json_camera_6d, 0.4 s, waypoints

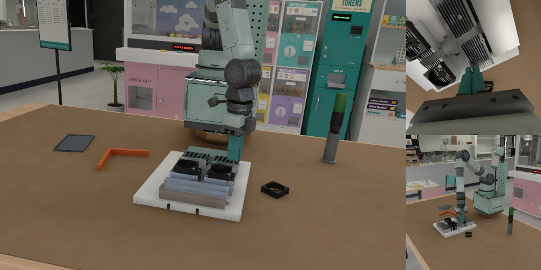R 86 55 897, -7 94 33, 51 -26 82, 6. Camera 428, 7 -94 -33
{"arm": {"position": [0.086, 0.055, 0.897], "rotation": [-0.858, -0.224, 0.463, 0.510, -0.256, 0.821], "gripper": 0.006}}

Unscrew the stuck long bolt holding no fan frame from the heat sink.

{"arm": {"position": [0.085, 0.056, 0.896], "rotation": [-0.961, 0.027, -0.275, -0.267, -0.339, 0.902], "gripper": 0.000}}
